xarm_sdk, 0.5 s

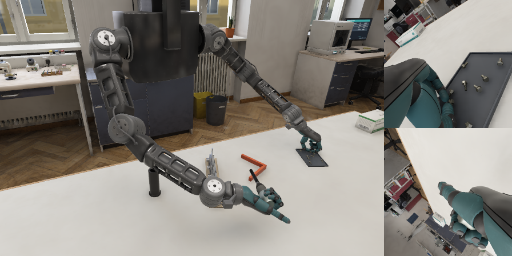R 688 56 180, 40 77 50, 36 37 -86, 0, tips 65 95 80, 21 34 68, 4 31 61, -11 33 67. L 453 601 0, 13 6 -99, -90 -41 -14, 0, tips 18 -37 106, 19 -56 107, 6 -43 74, -10 -40 66. Base. Camera 997 -493 685, -74 49 -46, 55 84 1
right.set_servo_cartesian([687.6, 56.2, 180.2, -59.8, -7.1, -32.0])
right.set_gripper_position(0)
right.move_thumb(65.5, 95.2, 79.6)
right.move_index(21.2, 33.7, 68.4)
right.move_middle(4.5, 30.5, 61.5)
right.move_ring(-11.3, 32.9, 66.6)
left.set_servo_cartesian([452.6, 601.1, 0.3, -171.8, -0.1, -65.3])
left.set_gripper_position(0)
left.move_thumb(18.0, -37.4, 106.1)
left.move_index(18.8, -56.3, 106.6)
left.move_middle(6.1, -43.4, 73.9)
left.move_ring(-9.8, -39.8, 65.9)
base.move(0.0, 0.0, 0.0)

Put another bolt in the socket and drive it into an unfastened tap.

right.set_servo_cartesian([687.7, 55.7, 180.5, -60.0, -6.9, -31.9])
right.move_thumb(63.1, 96.4, 79.7)
right.move_index(21.5, 36.0, 61.8)
right.move_middle(4.7, 34.6, 57.1)
right.move_ring(-11.5, 35.2, 61.0)
left.set_servo_cartesian([450.3, 600.0, -4.0, -172.1, -0.1, -65.3])
left.move_thumb(18.8, -48.3, 99.8)
left.move_index(20.6, -45.2, 101.2)
left.move_middle(6.1, -43.3, 70.8)
left.move_ring(-9.8, -39.8, 62.9)
